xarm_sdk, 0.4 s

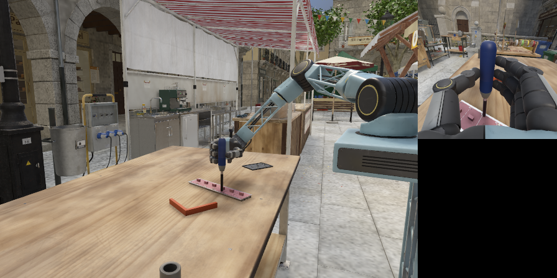R 611 34 929, -24 97 2, 97 24 1, 25, tips 0 -26 175, 30 22 178, 0 22 177, -30 22 178. Base. Camera 82 1012 1177, 51 -84 -16, -86 -52 0
arm.set_servo_cartesian([611.0, 33.7, 929.3, 24.6, -88.8, -100.9])
arm.set_gripper_position(141)
arm.move_thumb(0.0, -26.2, 175.2)
arm.move_index(30.3, 22.5, 178.1)
arm.move_middle(0.0, 22.3, 177.5)
arm.move_ring(-30.3, 21.9, 177.5)
base.move(0.0, 0.0, 0.0)

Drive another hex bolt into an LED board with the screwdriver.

arm.set_servo_cartesian([611.2, 32.9, 925.7, 22.9, -88.8, -99.3])
arm.set_gripper_position(56)
arm.move_thumb(0.0, -0.5, 164.4)
arm.move_index(30.3, 7.6, 173.0)
arm.move_middle(0.0, 9.5, 172.8)
arm.move_ring(-30.3, 7.2, 171.8)
